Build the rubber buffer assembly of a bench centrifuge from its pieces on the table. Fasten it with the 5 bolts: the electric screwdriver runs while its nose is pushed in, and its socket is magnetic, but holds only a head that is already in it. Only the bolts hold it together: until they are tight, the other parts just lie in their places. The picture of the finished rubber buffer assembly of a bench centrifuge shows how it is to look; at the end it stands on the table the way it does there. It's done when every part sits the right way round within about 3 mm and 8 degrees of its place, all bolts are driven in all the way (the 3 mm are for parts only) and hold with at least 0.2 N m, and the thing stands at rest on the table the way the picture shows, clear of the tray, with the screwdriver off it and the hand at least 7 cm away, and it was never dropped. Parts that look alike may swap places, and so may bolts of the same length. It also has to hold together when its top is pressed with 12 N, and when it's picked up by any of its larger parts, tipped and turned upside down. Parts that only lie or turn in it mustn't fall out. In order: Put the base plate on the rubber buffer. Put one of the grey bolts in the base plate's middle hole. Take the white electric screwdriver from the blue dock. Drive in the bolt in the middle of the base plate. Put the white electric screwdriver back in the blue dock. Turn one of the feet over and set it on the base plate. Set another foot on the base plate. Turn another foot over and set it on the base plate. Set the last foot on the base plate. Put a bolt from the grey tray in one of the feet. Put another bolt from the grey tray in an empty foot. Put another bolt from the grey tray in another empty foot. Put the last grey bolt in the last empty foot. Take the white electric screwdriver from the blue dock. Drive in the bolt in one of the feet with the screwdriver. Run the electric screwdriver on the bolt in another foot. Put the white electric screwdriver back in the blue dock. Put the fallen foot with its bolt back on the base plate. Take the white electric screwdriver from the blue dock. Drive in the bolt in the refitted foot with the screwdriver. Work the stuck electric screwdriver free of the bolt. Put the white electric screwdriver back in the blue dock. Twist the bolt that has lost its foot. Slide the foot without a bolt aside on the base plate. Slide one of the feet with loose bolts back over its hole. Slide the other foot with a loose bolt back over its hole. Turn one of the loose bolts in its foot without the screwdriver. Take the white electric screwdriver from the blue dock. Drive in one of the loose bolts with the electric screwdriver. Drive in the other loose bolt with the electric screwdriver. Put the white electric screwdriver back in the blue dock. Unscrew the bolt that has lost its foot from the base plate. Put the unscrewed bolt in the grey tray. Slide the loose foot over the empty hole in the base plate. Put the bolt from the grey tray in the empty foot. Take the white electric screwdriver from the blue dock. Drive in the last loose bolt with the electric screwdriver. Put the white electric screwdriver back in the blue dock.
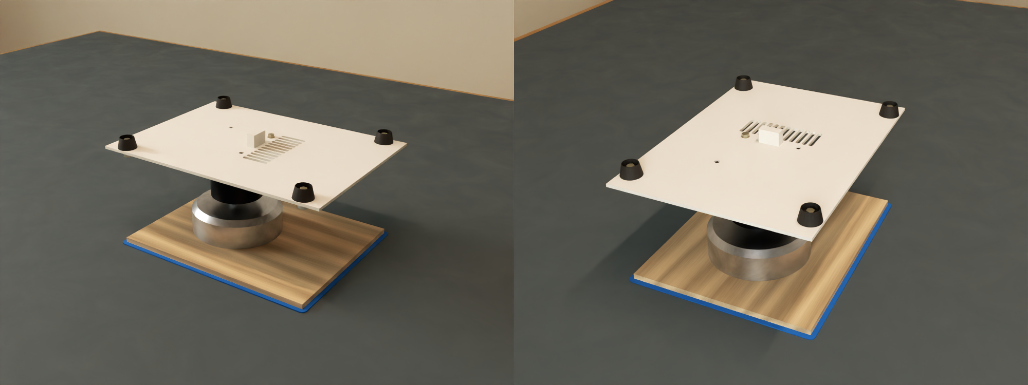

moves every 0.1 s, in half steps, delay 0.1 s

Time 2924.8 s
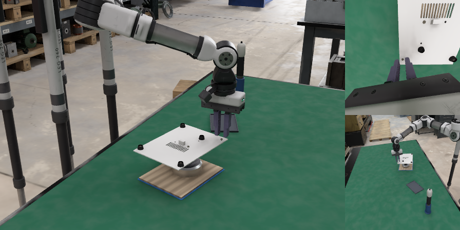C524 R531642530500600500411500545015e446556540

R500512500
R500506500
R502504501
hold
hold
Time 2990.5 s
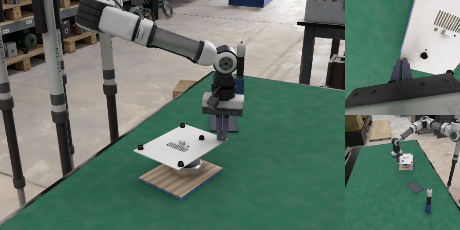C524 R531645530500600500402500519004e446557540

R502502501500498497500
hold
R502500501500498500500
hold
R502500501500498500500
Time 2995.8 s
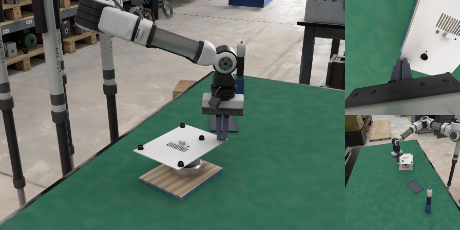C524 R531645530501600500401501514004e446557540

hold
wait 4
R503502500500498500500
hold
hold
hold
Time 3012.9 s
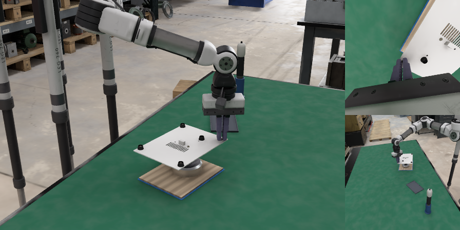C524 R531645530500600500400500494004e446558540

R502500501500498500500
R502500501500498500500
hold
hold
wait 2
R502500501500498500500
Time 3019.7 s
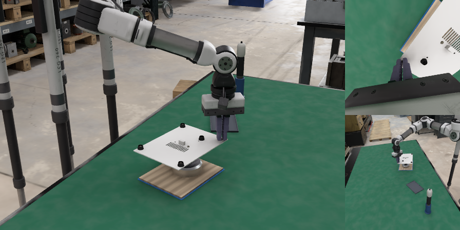C524 R531645530501600500401501486004e446558540

hold
hold
R501502498500498500500
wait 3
R502502501
hold
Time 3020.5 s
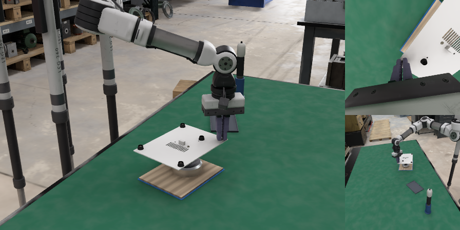C524 R531645530501600500401501486004e446558540

R503502500500498500500
hold
hold
R503504500
hold
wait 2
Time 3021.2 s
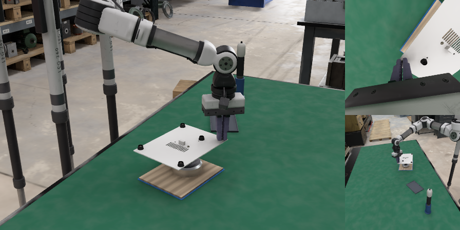C524 R531645530500600500401500485004e446558540

R502504501500498500500
hold
R503502500
hold
hold
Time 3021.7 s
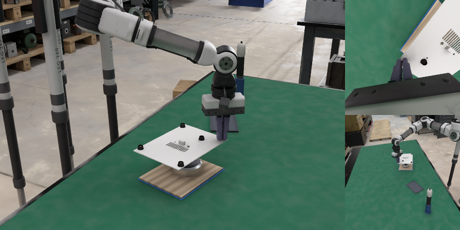C524 R531645530500600500401500484004e446558540

R503502500501498498500
hold
hold
hold
R503502500500498500500
hold
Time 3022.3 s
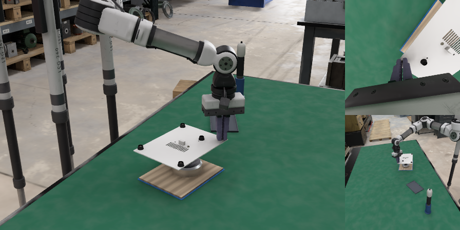C524 R531645530500600500401500483004e446558540

hold
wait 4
R503500500500498497500
hold
hold
R503502500500498500500
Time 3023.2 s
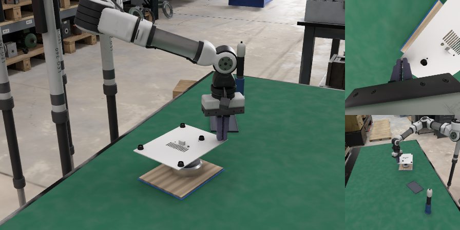C524 R531645530501600500402501482004e446558540

hold
R503500500
hold
hold
hold
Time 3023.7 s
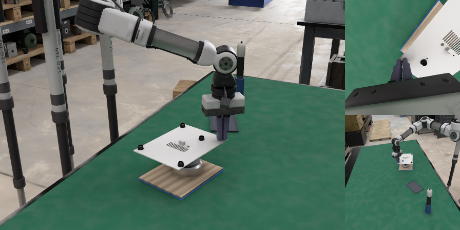C524 R531645530500600500402501482004e446558540

hold
R503502500500498500500
hold
hold
hold
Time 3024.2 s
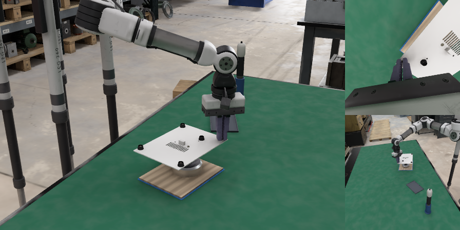C524 R531645530500600500402500481004e446558540

hold
R503502500500498497500
hold
hold
hold
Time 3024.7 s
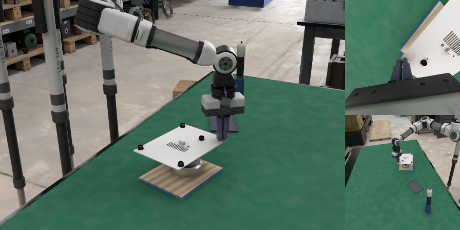C524 R531645530501600500402501480004e446558540

hold
R503502500500498500500
hold
R501500498
hold
R503502500
R502502501
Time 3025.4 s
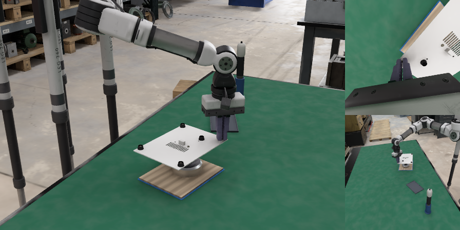C524 R531645530501600500402501480004e446558540

hold
R502502501498498499500
hold
hold
hold
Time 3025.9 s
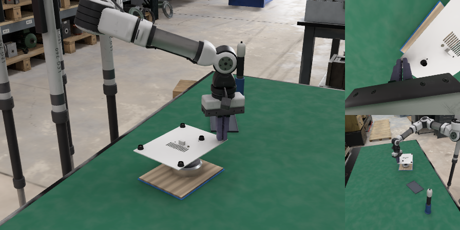C524 R531645530501600500402501479004e446558540

hold
hold
hold
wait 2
R502502501500498500500
hold
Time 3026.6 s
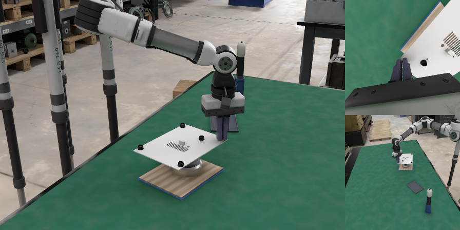C524 R531645530501600500402501479004e446558540

R502504501
hold
R502502501
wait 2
R503502500500498500500
hold
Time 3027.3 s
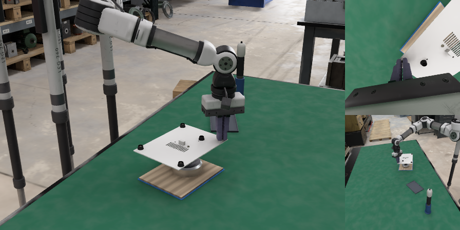C524 R531645530501600500402501478004e446558540

hold
hold
hold
hold
hold
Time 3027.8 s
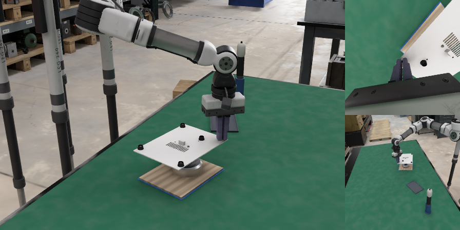C524 R531645530500600500403500478004e446558540

R503502500501498498500
hold
hold
R503500500500498500500
hold
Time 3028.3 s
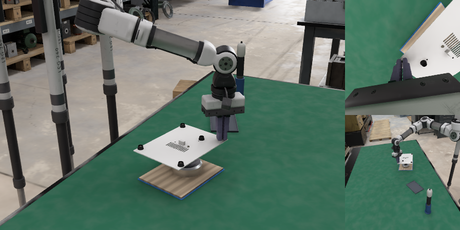C524 R531645530500600500403501477004e446558540

hold
hold
R503502500
hold
R503502500498498499500
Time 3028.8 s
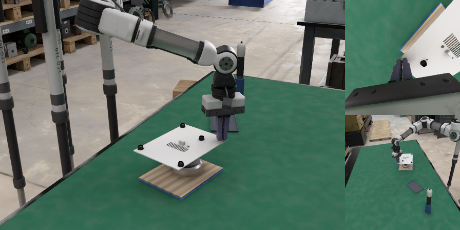C524 R531645530500600500403500476004e446558540

hold
hold
hold
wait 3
R503500500501498498500
hold
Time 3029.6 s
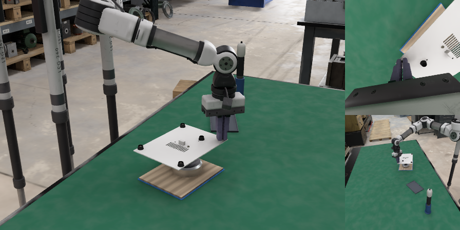C524 R531645530500600500403500475004e446558540

hold
hold
R503500500500498500500
hold
R502500501
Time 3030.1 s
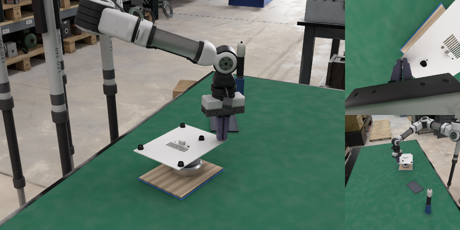C524 R531645530500600500403500475004e446558540

hold
hold
hold
hold
hold
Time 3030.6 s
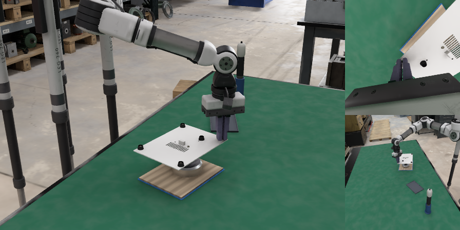C524 R531645530500600500403500474004e446558540

R502500501500498497500
hold
R502500501500498500500
hold
R502502501500498500500
hold
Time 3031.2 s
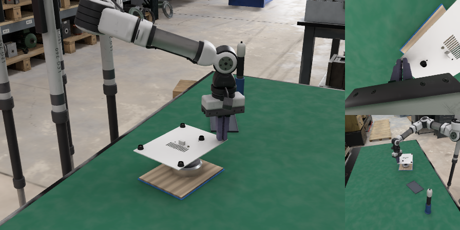C524 R531645530500600500404500474004e446558540

hold
R503502500
hold
hold
R503504500500498500500
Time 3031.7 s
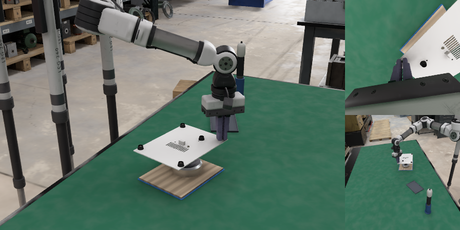C524 R531645530501600500404501473004e446558540

hold
hold
hold
R503502500
hold
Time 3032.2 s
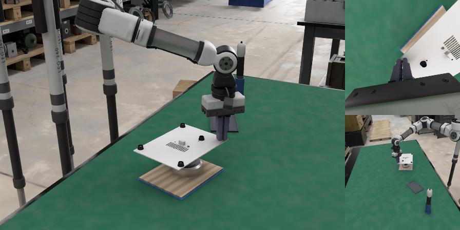C524 R531645530500600500404500473004e446558540

R503502500501498498500
hold
R502500501
R502500501500498500500
hold
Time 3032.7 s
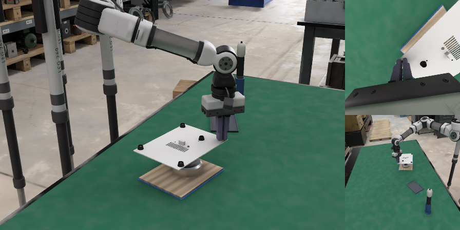C524 R531645530500600500404501472004e446558540

hold
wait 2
R502502501
R502502501500498500500
R502500501
hold
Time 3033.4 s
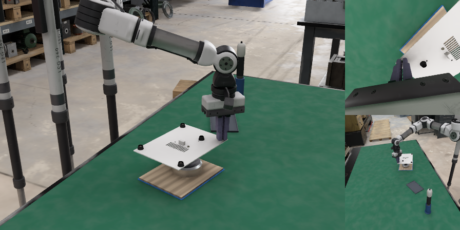C524 R531645530500600500404500471004e446558540

R500500500
R500500500500498497500
R502500501
R502502501500498500500
hold
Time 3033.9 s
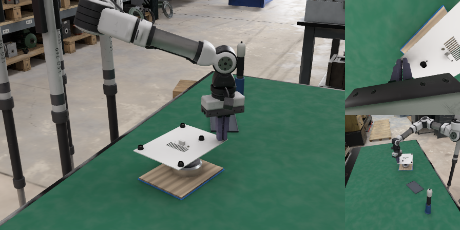C524 R531645530501600500404501470004e445558540

R502502501500498500500
hold
hold
hold
hold
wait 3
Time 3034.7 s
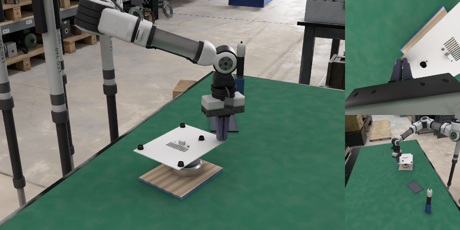C524 R531645530501600500405501470004e446558540

hold
R502502501500498500515
R502502501500498500509
hold
hold
R500502500
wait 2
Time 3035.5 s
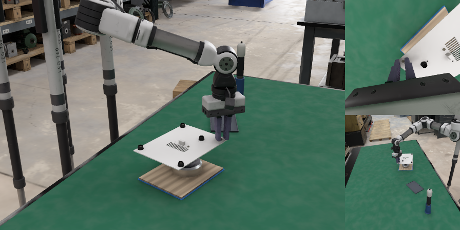C524 R531645530501600500405501469013e446558540

hold
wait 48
R500500500500502500500
R500498500500504500500
R501498498500506500500
R501498498
